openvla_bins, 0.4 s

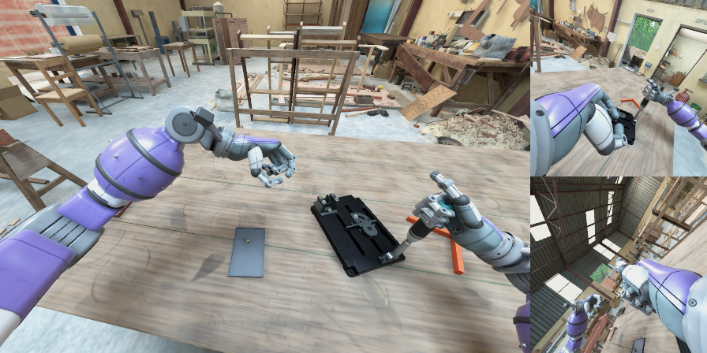R 286 59 337, -99 -10 -9, 2 -76 65, 0, tips 54 100 78, 22 36 61, 5 32 58, -11 29 54. L 44 12 371, 56 83 -3, -74 47 -49, 4, tips 18 -33 106, 18 -61 108, 6 -44 74, -10 -40 66. Base. Head 10 42. Camera 519, 0 -74 -67

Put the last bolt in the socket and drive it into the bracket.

128 112 114 129 129 127 0 128 128 128 128 128 128 128 128 128 128 128 128 96 158 161 156 87 142 0 128 129 129 128 127 129 128 128 128 128 128 129 128 128 128 128 128
